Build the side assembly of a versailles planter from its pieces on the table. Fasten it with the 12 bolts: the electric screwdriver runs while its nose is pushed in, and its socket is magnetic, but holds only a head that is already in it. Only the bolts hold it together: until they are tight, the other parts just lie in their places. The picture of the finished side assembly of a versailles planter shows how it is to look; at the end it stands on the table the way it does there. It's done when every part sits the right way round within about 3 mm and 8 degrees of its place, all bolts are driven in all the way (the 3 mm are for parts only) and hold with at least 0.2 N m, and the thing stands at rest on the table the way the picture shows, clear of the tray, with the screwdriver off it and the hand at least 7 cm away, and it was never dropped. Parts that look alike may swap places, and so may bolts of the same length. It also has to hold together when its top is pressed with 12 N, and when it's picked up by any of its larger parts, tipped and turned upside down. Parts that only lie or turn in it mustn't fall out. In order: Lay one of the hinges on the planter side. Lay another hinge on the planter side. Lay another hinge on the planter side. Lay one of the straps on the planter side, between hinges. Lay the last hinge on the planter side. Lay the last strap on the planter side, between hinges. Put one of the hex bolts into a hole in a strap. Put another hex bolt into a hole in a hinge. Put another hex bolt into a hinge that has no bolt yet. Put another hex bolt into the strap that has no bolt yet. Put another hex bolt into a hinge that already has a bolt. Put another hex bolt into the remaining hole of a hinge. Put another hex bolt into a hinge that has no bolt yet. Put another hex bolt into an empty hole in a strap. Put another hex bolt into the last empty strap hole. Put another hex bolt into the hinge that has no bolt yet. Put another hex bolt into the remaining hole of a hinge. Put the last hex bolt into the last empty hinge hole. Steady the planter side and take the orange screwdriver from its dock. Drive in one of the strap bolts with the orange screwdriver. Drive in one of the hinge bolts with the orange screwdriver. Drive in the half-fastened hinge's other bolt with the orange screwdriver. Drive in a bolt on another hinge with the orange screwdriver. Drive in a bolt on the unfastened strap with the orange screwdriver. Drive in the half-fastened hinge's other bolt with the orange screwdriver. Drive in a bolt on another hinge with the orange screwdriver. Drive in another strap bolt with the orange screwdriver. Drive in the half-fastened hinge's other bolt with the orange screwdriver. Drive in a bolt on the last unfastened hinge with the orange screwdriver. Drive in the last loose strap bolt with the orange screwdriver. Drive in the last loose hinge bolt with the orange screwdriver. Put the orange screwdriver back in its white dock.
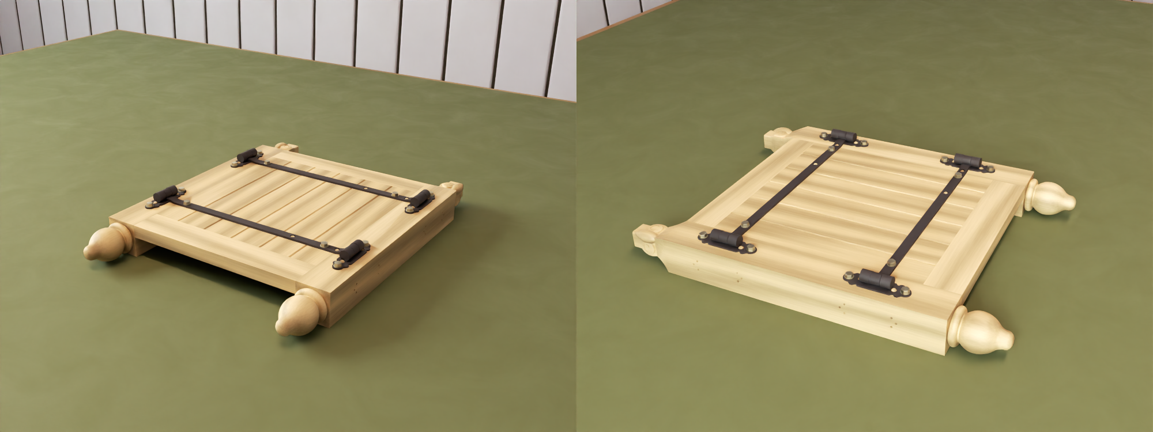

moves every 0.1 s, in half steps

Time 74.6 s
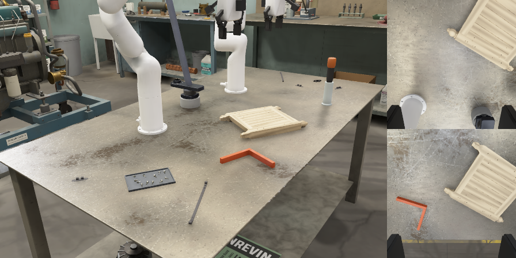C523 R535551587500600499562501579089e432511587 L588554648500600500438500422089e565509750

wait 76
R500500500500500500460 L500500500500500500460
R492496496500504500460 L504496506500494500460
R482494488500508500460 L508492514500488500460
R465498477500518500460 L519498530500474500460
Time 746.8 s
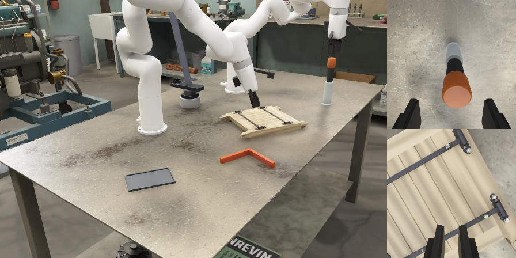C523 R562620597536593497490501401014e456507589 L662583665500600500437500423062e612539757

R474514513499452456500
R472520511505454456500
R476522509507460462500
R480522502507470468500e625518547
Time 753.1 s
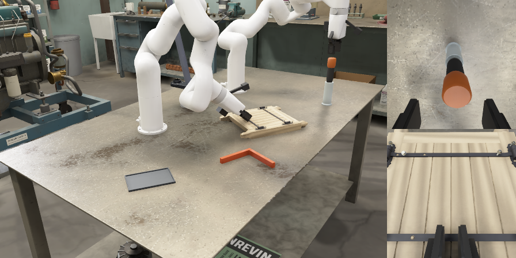C523 R554635599570566527536500407014e502524604 L662583665500600500437500423062e612539757

hold
hold
hold
hold
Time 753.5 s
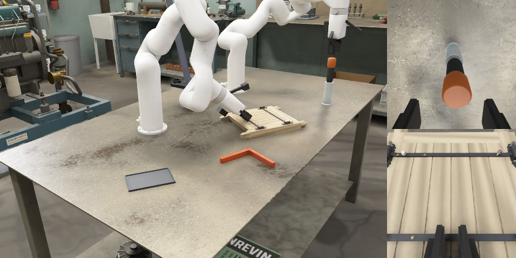C523 R554635599570566527536500407014e502524604 L662583665500600500437500423062e612539757

hold
hold
hold
hold
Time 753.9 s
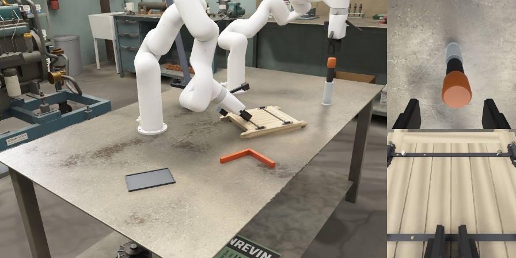C523 R554635599570566527536500407014e502524604 L662583665500600500437500423062e612539757

hold
hold
L500502500500500500494
L496512496
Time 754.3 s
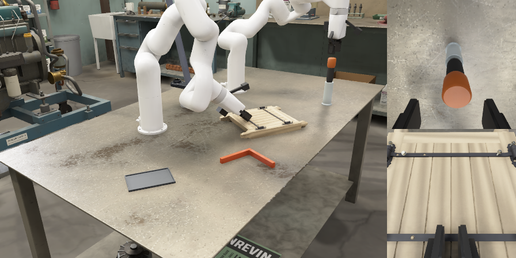C523 R554635599570566527536500407014e502524604 L662583665500600500437500423062e612539757

L492528494
L494544494
L498552496
L500548500
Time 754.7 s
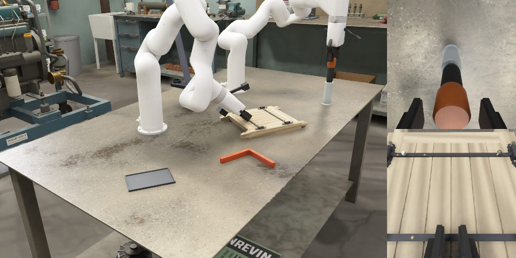C523 R554635599570566527536500407014e502524604 L661591664500600500437500423056e614541758

L498540500
L500530502
L498522500
L500514500
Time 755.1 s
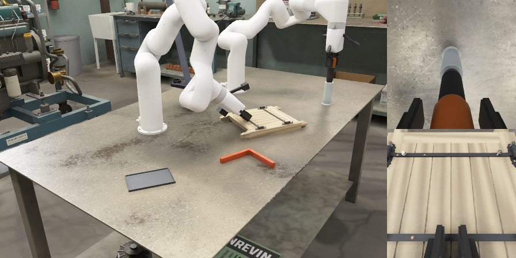C523 R554635599570566527536500407014e502524604 L661598664500600500437500423056e614543759

L498512500
L500508500
L500506500
hold
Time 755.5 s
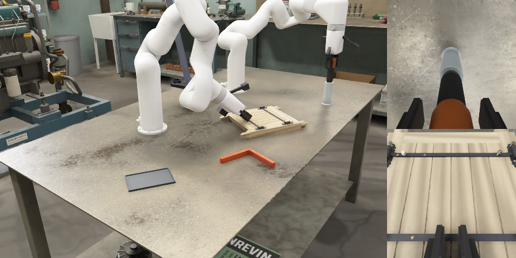C523 R554635599570566527536500407014e502524604 L661599664500600500437500423056e614544759

hold
L500498500500500500460
L500498500500500500460
L500500500500500500460
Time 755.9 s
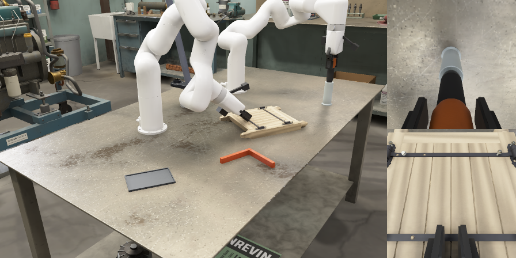C523 R554635599570566527536500407014e502524604 L661599664500600500437500423043e614544759

L500500500500500500460
L500500500500500500461
hold
hold
